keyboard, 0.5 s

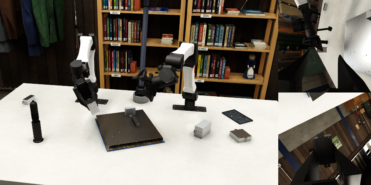R -204 610 1240, 44 25 -86, 87 -36 34, 40. L 1 525 1301, -91 39 17, 39 92 -3, 75. Camera 791, 1 40 92, 100 -2 0

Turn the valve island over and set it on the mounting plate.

R> d94 r40 w31 k12 q15 l3 x10
